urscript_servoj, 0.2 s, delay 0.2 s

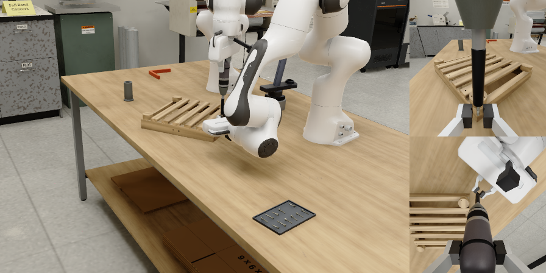R joints 42 41 23 67 -16 76 -60, 459 264 298, 0 0 -100, 82 57 0, 35. L joints -27 33 10 133 66 91 15, 461 272 119, -9 -100 0, -100 9 0, 12. Camera 1286 1488 658, -49 -79 -38, -86 52 3
servoj([0.7383, 0.7086, 0.4091, 1.1671, -0.2735, 1.3197, -1.0516]) # right
rq_move(145) # right
servoj([-0.4771, 0.5779, 0.1787, 2.3255, 1.1463, 1.5807, 0.2656]) # left
rq_move(218) # left

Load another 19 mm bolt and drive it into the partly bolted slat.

servoj([0.7267, 0.6903, 0.4093, 1.1845, -0.2688, 1.3187, -1.0509]) # right
rq_move(255) # right
servoj([-0.4902, 0.5732, 0.1597, 2.3122, 1.1178, 1.5918, 0.2745]) # left
